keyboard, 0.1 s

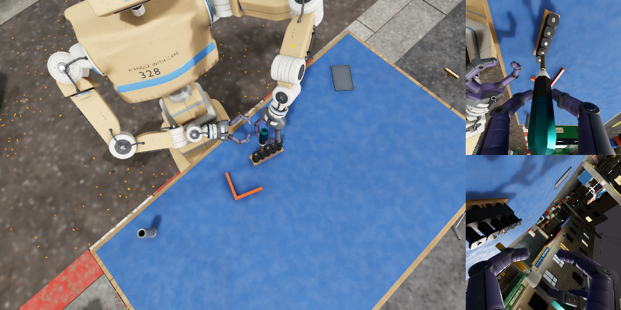R 28 956 387, 98 18 12, 5 -74 67, 40, tips 0 -29 130, 0 28 131. L 72 873 315, -23 93 -28, 76 -1 -66, 23, tips 0 19 145, 0 -21 146. Base. Camera 1136, -5 96 28, 100 5 0

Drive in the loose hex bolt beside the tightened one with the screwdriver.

R> x1 L> d2 f3 w2 x15
